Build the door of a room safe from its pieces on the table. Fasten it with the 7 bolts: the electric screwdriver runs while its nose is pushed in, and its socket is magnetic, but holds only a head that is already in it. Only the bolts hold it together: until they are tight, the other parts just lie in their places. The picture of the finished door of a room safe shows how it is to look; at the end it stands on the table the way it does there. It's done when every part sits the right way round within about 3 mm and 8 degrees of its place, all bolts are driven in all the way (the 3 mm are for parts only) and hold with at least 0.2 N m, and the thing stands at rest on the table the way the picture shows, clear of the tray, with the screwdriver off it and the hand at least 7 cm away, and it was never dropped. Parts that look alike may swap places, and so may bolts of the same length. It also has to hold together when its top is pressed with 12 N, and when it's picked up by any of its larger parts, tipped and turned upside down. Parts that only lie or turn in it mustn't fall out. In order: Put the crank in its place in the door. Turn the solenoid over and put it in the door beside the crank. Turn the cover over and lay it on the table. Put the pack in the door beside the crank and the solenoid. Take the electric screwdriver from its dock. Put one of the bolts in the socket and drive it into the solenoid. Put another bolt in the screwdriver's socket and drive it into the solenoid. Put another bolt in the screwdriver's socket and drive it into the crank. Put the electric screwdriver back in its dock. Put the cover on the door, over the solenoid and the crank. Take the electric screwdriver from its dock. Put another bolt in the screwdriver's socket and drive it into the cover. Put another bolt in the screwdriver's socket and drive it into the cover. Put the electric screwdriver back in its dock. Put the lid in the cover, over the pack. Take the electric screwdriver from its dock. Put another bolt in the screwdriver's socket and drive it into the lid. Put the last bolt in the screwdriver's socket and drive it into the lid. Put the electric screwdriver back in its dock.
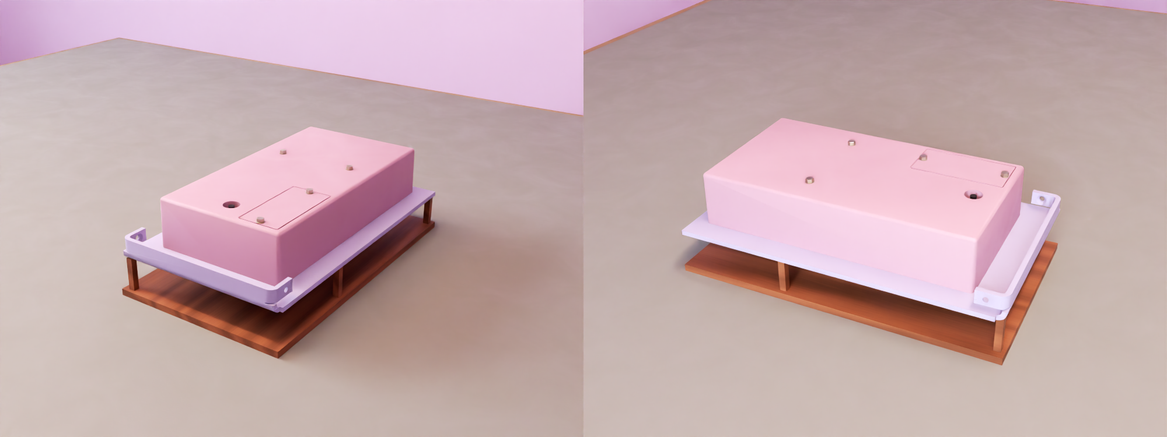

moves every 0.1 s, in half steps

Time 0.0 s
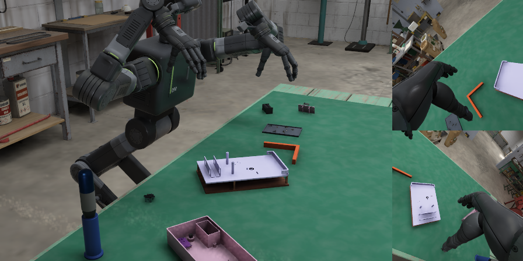C521 R493584598499600497587499450096t515488623i521606624m504606625r487607622l472604602e427591575 L567599641504600499412504547096t515512623i521394624m504394625r487393622l472396602e574584718

R500498503 L500498503
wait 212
R500498506501500499500
R503500511506498500500
R505504517511496500500
R511508523517494500500
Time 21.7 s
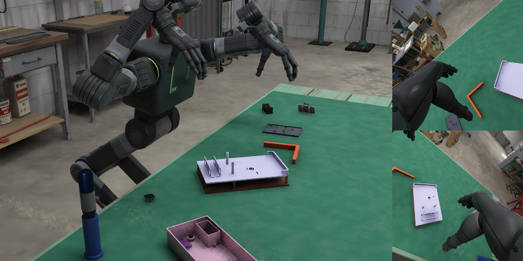C521 R493584600499600500587501451096t515488623i521606624m504606625r487607622l472604602e428591575 L567599641504600499412504547096t515512623i521394624m504394625r487393622l472396602e574584718

R512512530523494498500
R513512537528494498500
R510512545534496498500e483508502
R510510554542496498500
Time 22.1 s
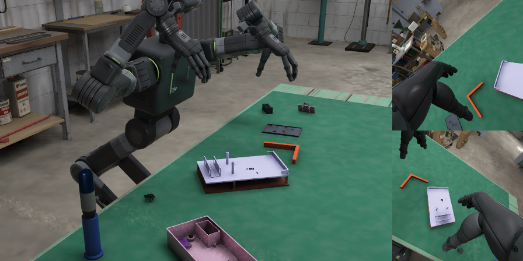C521 R496587607499598518589509456096t515488623i521606624m504606625r487607622l472604602e426593575 L567599641504600499412504547096t515512623i521394624m504394625r487393622l472396602e574584718

R508508564548496498500
R508506569557498501500
R507496574561502503500
R504486576569504506500
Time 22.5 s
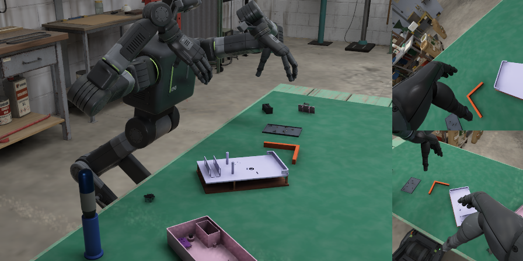C521 R497587620498585552589525463096t515488623i521606624m504606625r487607622l472604602e423595576 L567599641504600499412504547096t515512623i521394624m504394625r487393622l472396602e574584718

R501474579578508509500
R500462575586512512500
R503448567592514518500
R506434552599516522500
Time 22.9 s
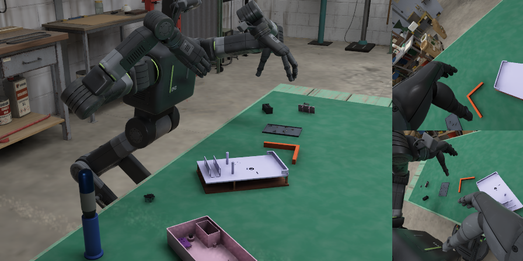C521 R498579635498545589584549477096t515488623i521606624m504606625r487607622l472604602e418598577 L567599641504600499412504547096t515512623i521394624m504394625r487393622l472396602e574584718

R512422536605520529500
R518412513611524535500
R526410489615524542500
R535412461619526546500e464508518
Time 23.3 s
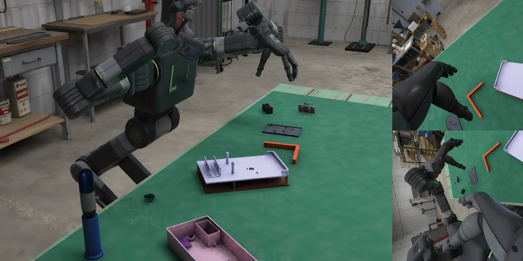C521 R501564639508484598572570506096t515488623i521606624m504606625r487607622l472604602e411599580 L567599641504600499412504547096t515512623i521394624m504394625r487393622l472396602e574584718

R543424432622526552500
R543442415622524555500e463508519
R532456414618516554500
R514466434609502548500
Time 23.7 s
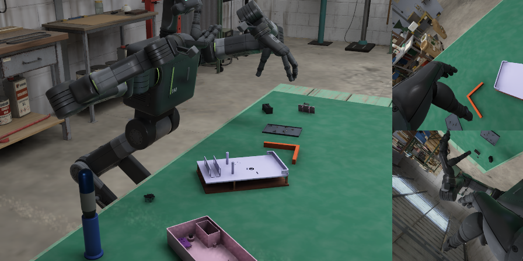C521 R511549621542423547548563560096t515488623i521606624m504606625r487607622l472604602e404600584 L567599641504600499412504547096t515512623i521394624m504394625r487393622l472396602e574584718

R501472449602492543500
R498484460598488542500
R499494459595486542500e470504521
R512508449599488543500
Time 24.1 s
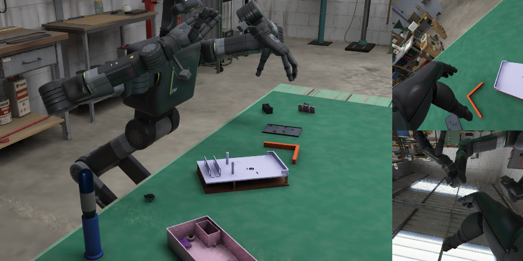C521 R512546610565424496530521593096t515488623i521606624m504606625r487607622l472604602e398600588 L567599641504600499412504547096t515512623i521394624m504394625r487393622l472396602e574584718

R539524422601498547500
R566546395594512552500
R578564384579520554500
R575580393571522554500
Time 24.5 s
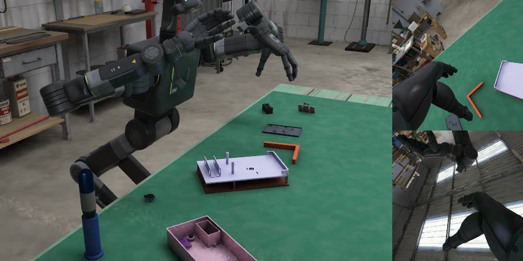C521 R523556591583466456536472589096t515488623i521606624m504606625r487607622l472604602e400600586 L567599641504600499412504547096t515512623i521394624m504394625r487393622l472396602e574584718

R564590405568522554500
R551596426565520554500
R541602441564518555500e544504477
R531604460561514552500
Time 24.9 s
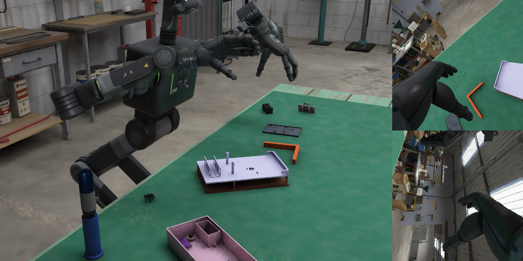C521 R534577574578521442561454565096t515488623i521606624m504606625r487607622l472604602e409601581 L567599641504600499412504547096t515512623i521394624m504394625r487393622l472396602e574584718

R520604475557512551500
R512604489554512551500
R504596499550510549500e540504484
R497586508547508549500
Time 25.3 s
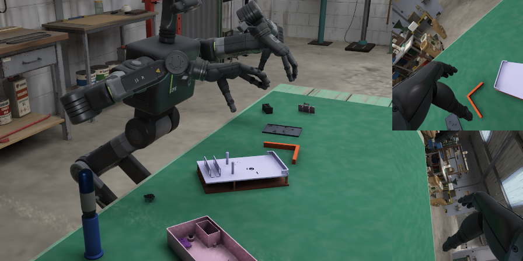C521 R536599571559566453580458542096t515488623i521606624m504606625r487607622l472604602e417603577 L567599641504600499412504547096t515512623i521394624m504394625r487393622l472396602e574584718

R488576517541506546500
R484568524539506543500
R482560525536504540500
R481550526532502539500
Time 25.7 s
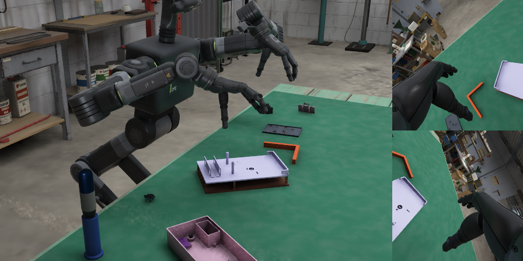C521 R533612575537588470591472531096t515488623i521606624m504606625r487607622l472604602e424603575 L567599641504600499412504547096t515512623i521394624m504394625r487393622l472396602e574584718

R478540526528500535500
R478532526523502530500
R480526525519500526500
R483520519516500523500
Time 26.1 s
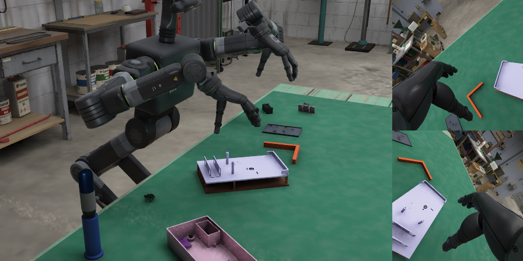C521 R527621581513598489596490526096t515488623i521606624m504606625r487607622l472604602e428604574 L567599641504600499412504547096t515512623i521394624m504394625r487393622l472396602e574584718

R485516517512500519500
R488510514510500516500e516510496
R491506511507500510500
hold
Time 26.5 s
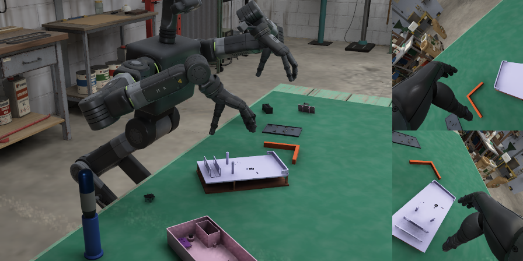C521 R525624583503600496597498526096t515488623i521606624m504606625r487607622l472604602e431606573 L567599641504600499412504547096t515512623i521394624m504394625r487393622l472396602e574584718

hold
hold
hold
hold
hold
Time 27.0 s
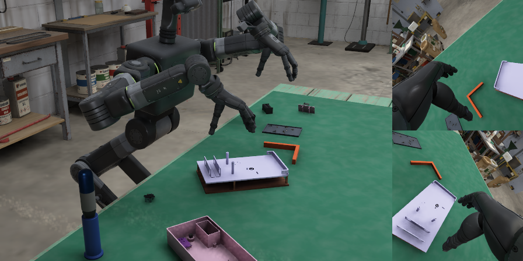C521 R525624583502600497597499526096t515488623i521606624m504606625r487607622l472604602e431606573 L567599641504600499412504547096t515512623i521394624m504394625r487393622l472396602e574584718

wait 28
Li499500500m500510500r500504501
Li497500500m500534493r500524499l501512505
Li495500500m501555471r501558481l504543504
Li495500500m502550457r502560455l507563481
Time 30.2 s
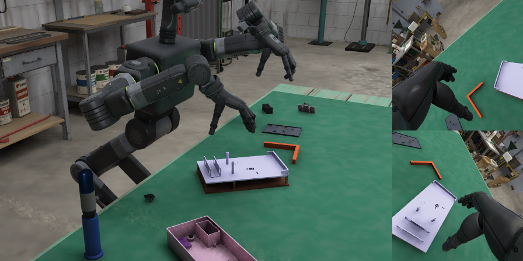C521 R525624583502600497597499526096t515488623i521606624m504606625r487607622l472604602e431606573 L567599641504600499412504547085t515512623i518395624m504429617r487421620l473411608e574584718

Lm502528461r503539449l506551456
Lr502512464l503524457
Lm501503492l500502474
Lm500500494r500500495l500499494
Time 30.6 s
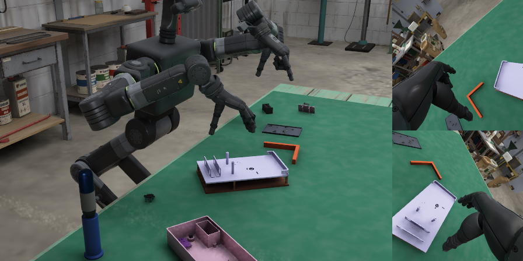C521 R525624583502600497597499526096t515488623i521606624m504606625r487607622l472604602e431606573 L567599641504600499412504547072t515512623i515395624m506457578r490460569l478462563e574584718

Lm500500496l501500498
Lr500499498l501500498
hold
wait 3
L498498504t500498501i500508502
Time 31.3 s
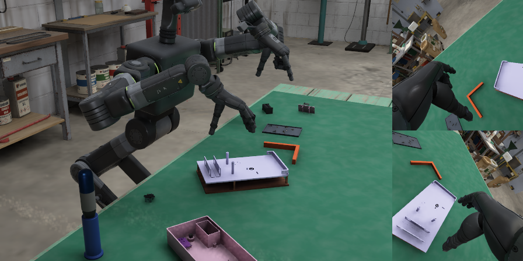C521 R525624583502600497597499526096t515488623i521606624m504606625r487607622l472604602e431606573 L567599641504600499412504547072t515512623i515395624m506457575r490460566l479461560e574584718

L504502513499498501500t500493502i500513502e505494514
L509510527t500488501i500516497e511488534
L519518551497494503500t500487501i500512494e518486563
Re500498500 L524524571496490504500t500490500i500510487e522482587
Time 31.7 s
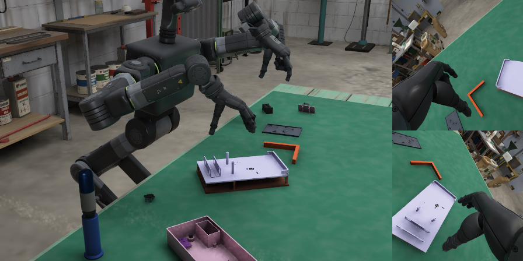C521 R525624583502600497597499526096t515488623i521606624m504606625r487607622l472604602e430605574 L569601645503600498411503546052t515502625i515413622m506457575r490460566l479461560e576582725

L533532587493486507500i501511485e525482607
Re506510497 L542536593493484510500t500499497i501511489e520490614
L546532594493484510500t500495493i500503495
L546534600494482508500t500490485i500502499
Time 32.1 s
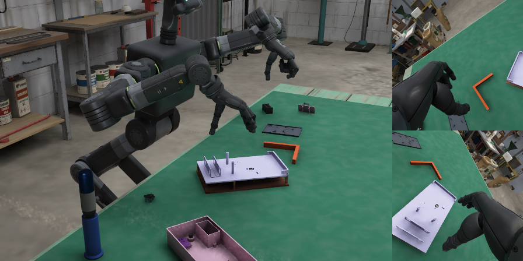C521 R525624583503600497597498526096t515488623i521606624m504606625r487607622l472604602e431606573 L576608662498600493407501536039t515495623i516425608m506457575r490460566l479461560e580581746

L544542604494480508500t500489484i500502500e508540609
L544540607494478508500t501490488
L541540607494478508500t500500502i501504499
L539540607496478507500t501492500i502511496m500500497r500500498l500499498
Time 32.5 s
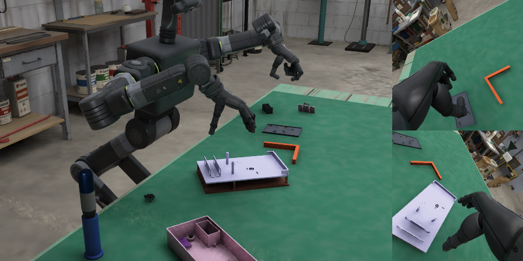C521 R525624584502600497597499526096t515488623i521606624m504606625r487607622l472604602e430605574 L584616682494599489403497523026t516483608i516427608m506457575r490460566l479461560e580589768

L540540606497476506500t501483496i503517493r500500497l500500497
L542542604497474506500t502474488i504520490m500500497l501500497e467530601
L543542603498474504500t502483492i502511495m500500497r500500497l501500497
L544542604500476503500t500512501i497484506m500500502r500500502l500500502
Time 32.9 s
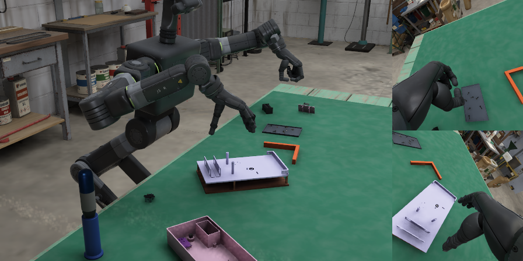C521 R525624584502600497597499526096t515488623i521606624m504606625r487607622l472604602e430606573 L591624700493599485401494508000t517464603i520446600m506457571r490460563l479461557e574595788

L546542603500476503500m500500502r500500502
L546544600501476501500r500499503
L543544597503474500500t499506501m500500502r500500502
L539542596504476499500
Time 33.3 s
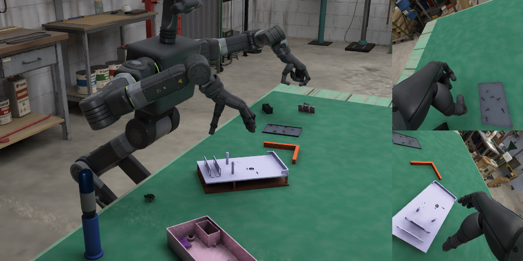C521 R525624584502600497597499526096t515488623i521606624m504606625r487607622l472604602e431606573 L601634722494599484401492490022t517479606i517427607m506457573r490459565l479461559e564601803

L539542598504476499500
L537542600506476497500
L539542601507478499500
L539540598509480497500
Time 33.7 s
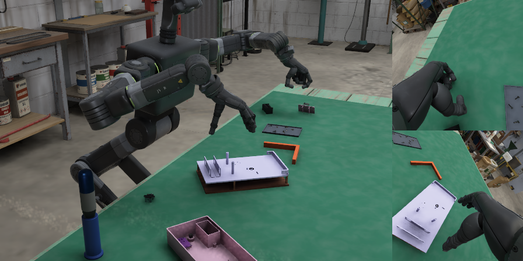C521 R525624584502600497597499526096t515488623i521606624m504606625r487607622l472604602e431606573 L608642741497599487404493474023t516479606i517427607m506457574r490460566l479461559e554603813

L542540601509480497500
L539540598510482496500
L537542603510482496500
L536544604510484496500
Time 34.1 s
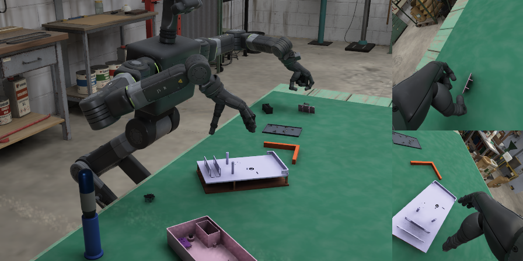C521 R525624584502600497597499526096t515488623i521606624m504606625r487607622l472604602e431606573 L616651761500600493408497462023t516479606i517427607m506457574r490460566l479461559e547603819

L537542603510486496500
L536542598510488496500
L533538593510488496500
L529534583509490497500
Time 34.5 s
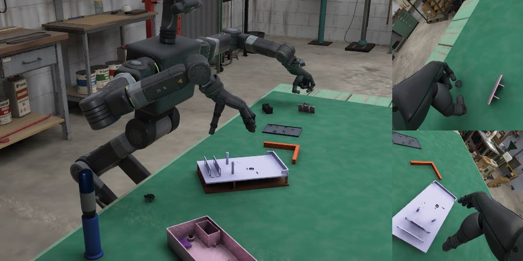C521 R525624584502600497597499526096t515488623i521606624m504606625r487607622l472604602e431606573 L624659781502600499411502454023t516479606i517427607m506457574r490460566l479461559e542602822

L524524563506494497500
L517516541504496499500
L509506521
L504502507
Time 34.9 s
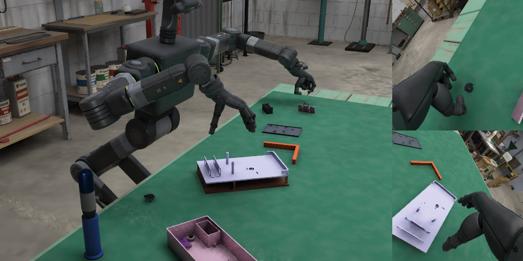C521 R525624584502600497597499526096t515488623i521606624m504606625r487607622l472604602e431606573 L627663791502600502413503451023t516479606i517427607m506457574r490460566l479461559e541602823

L500498500
hold
hold
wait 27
L500500500
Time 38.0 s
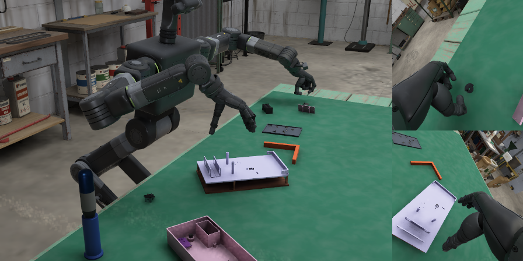C521 R525624584502600497597499526096t515488623i521606624m504606625r487607622l472604602e431606573 L628664791503600503413504451023t516479606i517427607m506457574r490460566l479461559e541602823

L503506497500498500500
L507518496500496500500
L510534493501492499500
L510542493501492499500
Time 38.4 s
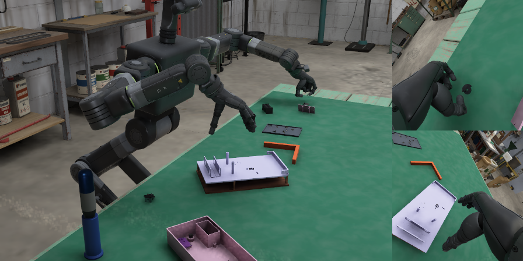C521 R525624584502600497597499526096t515488623i521606624m504606625r487607622l472604602e431606573 L629667790503600503414504448023t516479606i517427607m506457574r490460566l479461559e543603821

L506538494
L501530499
L500522500
L499516501
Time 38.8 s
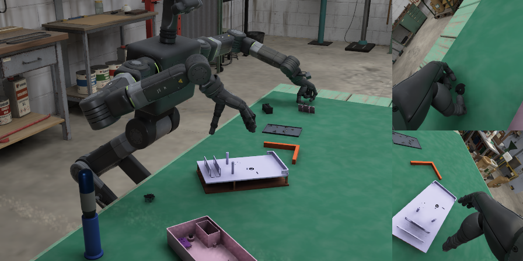C521 R525624584502600497597499526096t515488623i521606624m504606625r487607622l472604602e431606573 L630674790503600503416504447023t516479606i517427607m506457574r490460566l479461559e546605820

hold
hold
hold
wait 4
L499500499
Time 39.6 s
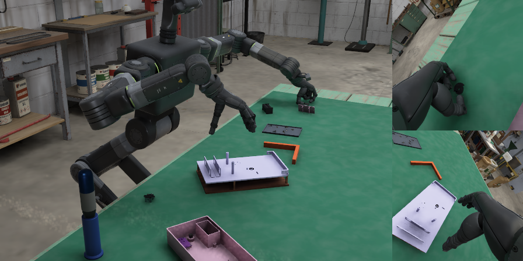C521 R525624584502600497597499526096t515488623i521606624m504606625r487607622l472604602e431606573 L630675790503600503416504447023t516479606i517427607m506457574r490460566l479461559e546605820

hold
L499502499
L499500501
L499500501
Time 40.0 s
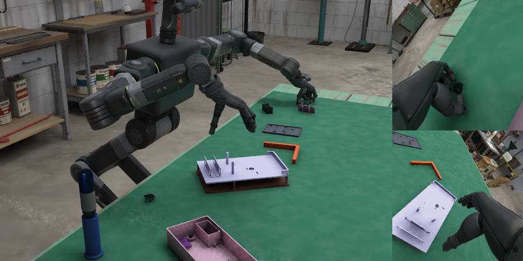C521 R525624584502600497597499526096t515488623i521606624m504606625r487607622l472604602e431606573 L630676790503600503416504447023t516479606i517427607m506457574r490460566l479461559e546605819

hold
hold
Li500500501
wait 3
Lt500499500i500501500
Lt500496499i500503499m500500499r500500499l500500499
Lt501494498i501506498m500500497r500500497l500500497
Lt501493498i501506498l501500497
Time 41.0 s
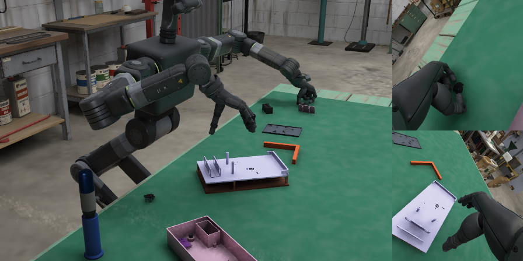C521 R525624584502600497597499526096t515488623i521606624m504606625r487607622l472604602e431606573 L630676790503600503416504447016t517475605i517431606m506457572r490460564l479461558e546605819

Li501505499m500500497r500500497l501499497
L499498499t500503502i499497502m500500502r500500502l500500502
Lt500501502i500499502m500500503l500500503
L499500499t500502501i500501501
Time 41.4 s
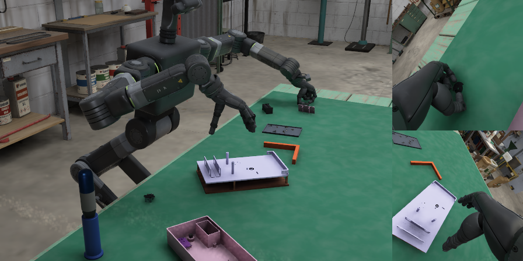C521 R525624584502600497597499526096t515488623i521606624m504606625r487607622l472604602e431606573 L630676790503600503416504446015t517474606i517431607m506457574r491460565l479461559e546605819

Lt500498500i501505499m500500498r499499499l500500499
Lt500495498i501507498r500500497l501500497
L499498501i501506498m500500497
Lt501495499m500500497r500500497l501499497
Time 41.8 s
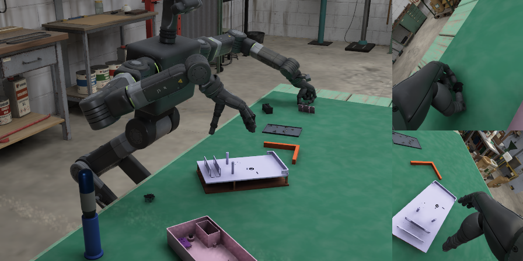C521 R525624584502600497597499526096t515488623i521606624m504606625r487607622l472604602e431606573 L630676790503600503416504447013t517473606i518435607m506457571r491460563l479461556e546605819

Li501506499m500500497r500500497
L500500500m500500497l500500498
L500500500t500495498i501506498m500500497r500500497l500500498
Lm500500497l500500498
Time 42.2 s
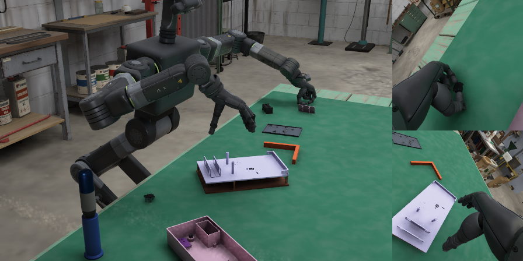C521 R525624584502600497597499526096t515488623i521606624m504606625r487607622l472604602e431606573 L630676790503600503416504447012t518473607i518435608m506457567r491460559l479460554e546605819

L500500500m500500497r500499497l500499498
Lm500500497
Lm500499498l500499499
Lm500499498r499499499l500499499
Lm500499499
Lm500499499r499499499l500499499
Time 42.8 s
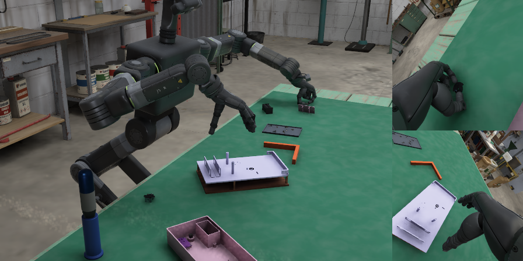C521 R525624584502600497597499526096t515488623i521606624m504606625r487607622l472604602e431606573 L630676790503600503416504447013t517473607i518435608m506455563r490458556l478458551e546605819

Lr500499499
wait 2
Lr500499500
L500496500
L500484500
L499472499
L493462487500502500500
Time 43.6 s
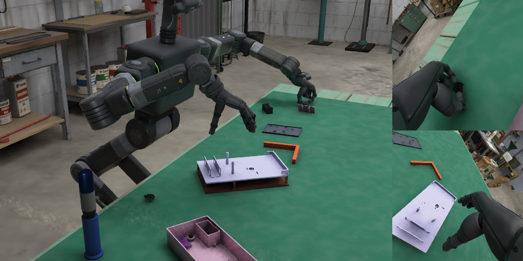C521 R525624584502600497597499526096t515488623i521606624m504606625r487607622l472604602e431606573 L630674790503600503416504446013t518473607i518435608m506455563r490457556l478458551e546605820

L485462470500506500500
L473464443500512500500
L463468424500516500500
L459468414500518500500
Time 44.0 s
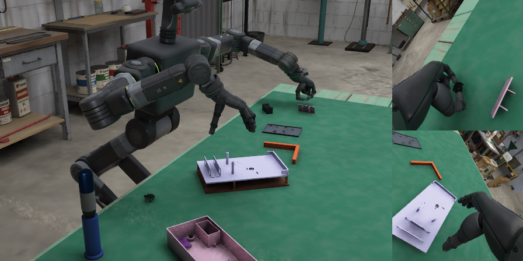C521 R525624584502600497597499526096t515488623i521606624m504606625r487607622l472604602e431606573 L626667780503600503412505452013t518473607i518435608m506455563r490457556l478458551e545604820

L458470413500520500500
L458472410499522501500
L455476410499522501500
L457478409499524501500
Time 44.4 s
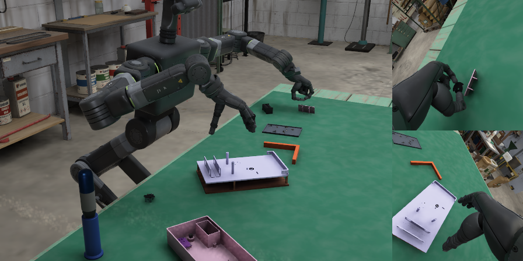C521 R525624584502600497597499526096t515488623i521606624m504606625r487607622l472604602e431606573 L619662765504600503407504464013t518473607i518435608m506455563r490457556l478458551e548605818

L458482410500526500500
L461484410500526500500
L460486409500526500500
L461486410500526500500e539506465
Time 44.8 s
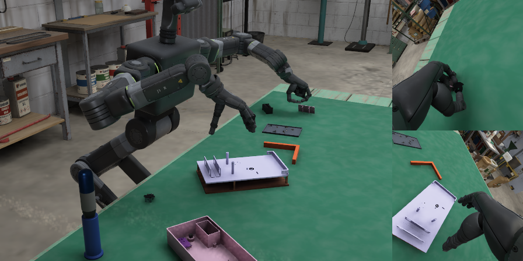C521 R525624584502600497597499526096t515488623i521606624m504606625r487607622l472604602e431606573 L611659747504600502402505480013t518473607i518435608m506455563r490457556l478458551e554607813

L460486409500528500500
L457484411499528501500
L455486413499530501500
L458486413499530501500
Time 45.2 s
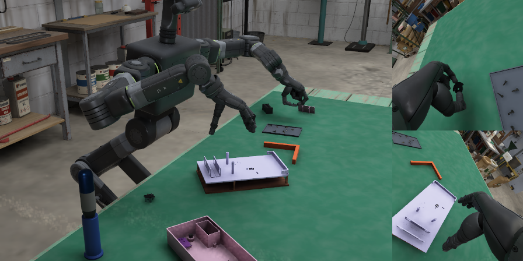C521 R525624584502600497597499526096t515488623i521606624m504606625r487607622l472604602e431605573 L603656727504600501400504501013t518473607i518435608m506455563r490457556l478458551e562608805

L461488413500530500500
L461490416500530500500e541504444
L459490414500532500500
L455488413499532501500
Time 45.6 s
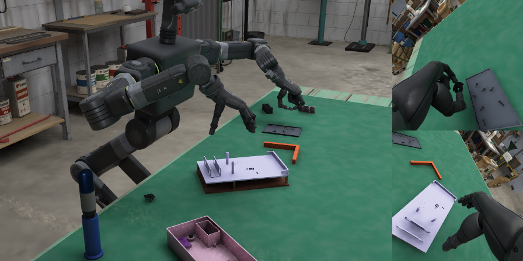C521 R525624584502600497597499526096t515488623i521606624m504606625r487607622l472604602e431606573 L595655710504600501403504522013t518473607i518435608m506455563r490457556l478458551e570610794

L452488410497532500500
L452490410499530499500
L454494408500530500500e533504419
L458494407500530500500
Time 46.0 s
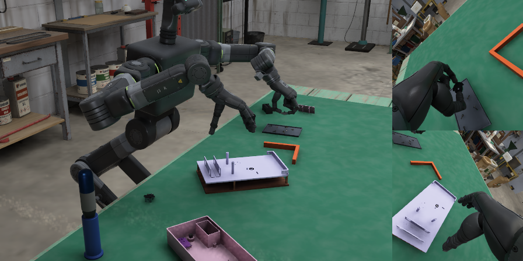C521 R525624584502600497597499526096t515488623i521606624m504606625r487607622l472604602e431606573 L587653691504600499409504542013t518473607i518435608m506455563r490457556l478458551e578612780

L460494406499532501500
L461492407499532501500
L462490409499532501500e514498420
L462490411499530499500
